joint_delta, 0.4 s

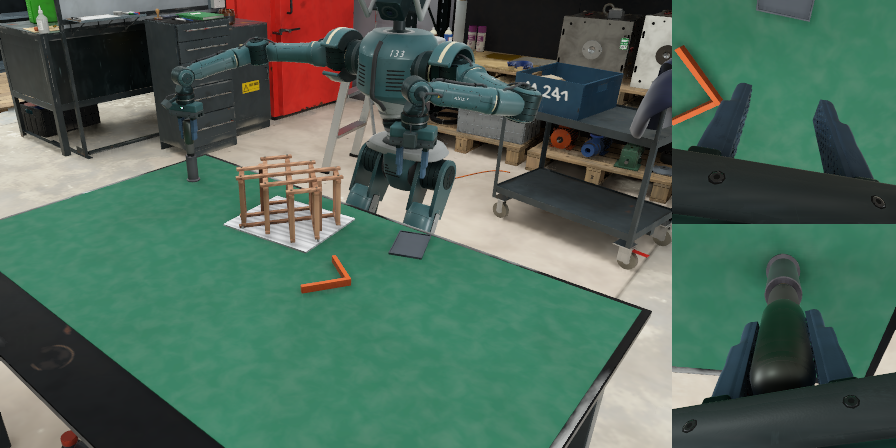R joints 85 74 -96 64 93 -80 -29, 440 -593 169, -1 -1 -100, 33 -94 1, 34. L joints 82 66 -73 104 89 -100 57, 440 339 272, 0 0 -100, -33 94 0, 50. Torso joints 427. Base. Camera 1646 1100 821, -69 -58 -44, -64 76 1

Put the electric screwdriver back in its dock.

R509503506504496487501523 B500500500
